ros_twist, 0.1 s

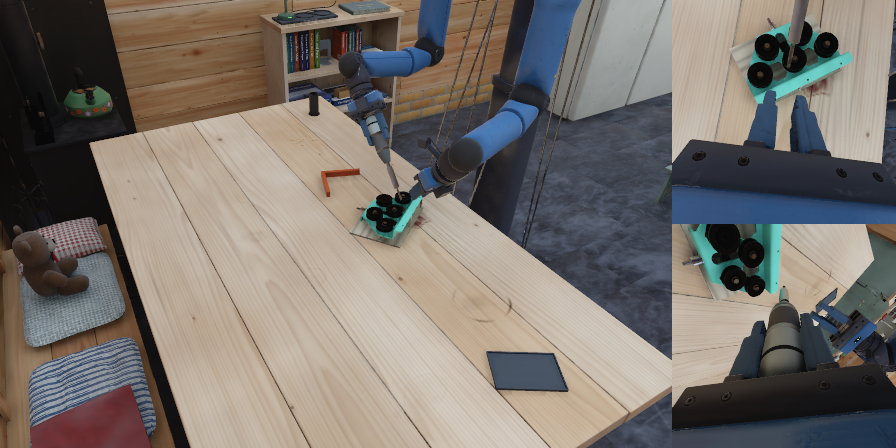R 398 -5 244, 0 70 -71, -68 52 52, 36. L 401 199 181, 1 -62 -79, -100 0 -1, 20. Base. Camera 1121 1054 891, -39 -70 -60, -88 48 1

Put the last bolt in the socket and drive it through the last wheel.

right_twist: {linear: {x: -0.005, y: 0.008, z: 0.001}, angular: {x: -0.24, y: -0.05, z: 0.13}}
right_gripper: {position: 0.000}
left_twist: {linear: {x: 0.000, y: 0.000, z: 0.000}, angular: {x: 0.00, y: 0.00, z: 0.00}}
left_gripper: {position: 0.020}
cmd_vel: {linear: {x: 0.000, y: 0.000}, angular: {z: 0.00}}
